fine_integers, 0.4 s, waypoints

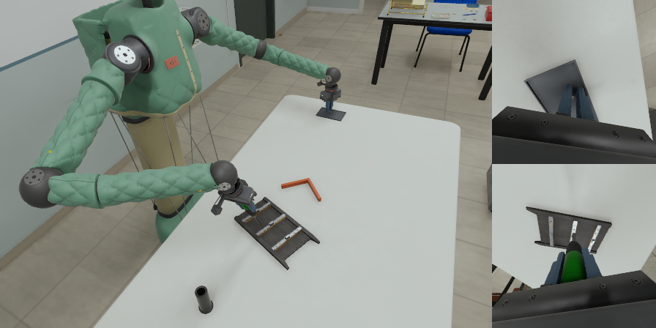R 682 -408 200, 14 34 -93, -99 3 -14, 31. L 679 595 15, 0 -1 -100, 62 78 -1, 9. Camera 1070 -1028 1011, -40 65 -65, 88 46 -8
68152,-40844,20003,-19697,19722,1991,3081,67934,59453,1508,-10310,-29667,97,950

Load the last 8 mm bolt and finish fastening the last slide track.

68149,-40950,20092,-19711,19779,1918,0,67955,59434,1308,-10315,-29650,109,11
